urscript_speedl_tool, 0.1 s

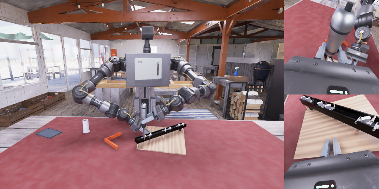R 36 506 967, 81 58 -12, -15 0 -99, 11. L 8 358 834, -88 47 -2, -2 0 100, 35. Base. Camera 527, 0 24 97, 100 0 0

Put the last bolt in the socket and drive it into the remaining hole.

speedl(in_tool([0.000, 0.000, 0.000, 0.00, 0.00, 0.00]), a=5) # right
rq_move(229) # right
speedl(in_tool([-0.006, -0.005, -0.002, 0.00, 0.00, 0.00]), a=5) # left
rq_move(254) # left
set_base([0.000, 0.000, 0.00])
